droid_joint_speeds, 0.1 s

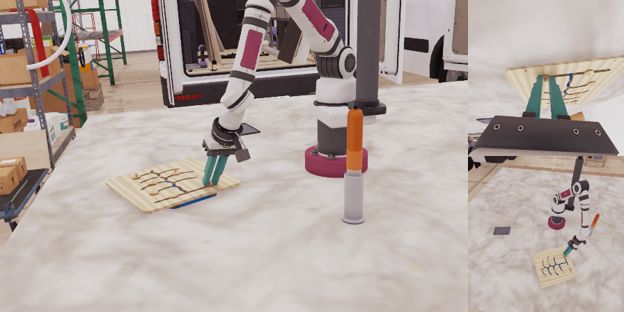R joints -34 40 117 -64 42 144, 358 100 42, 26 -40 -88, 94 30 14, 13. Camera 439 1155 443, -13 -94 -31, -99 15 -6

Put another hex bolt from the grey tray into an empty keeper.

[0.00, -0.06, 0.01, 0.04, 0.03, -0.08, 0.74]
